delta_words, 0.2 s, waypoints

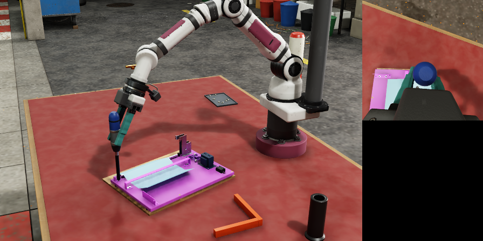R -193 538 1164, -39 88 -27, -58 -1 81, 30. Camera 1456, -1 38 92, 100 2 0

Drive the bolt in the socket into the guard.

R right 1 away 1 tipaway 0 close 30
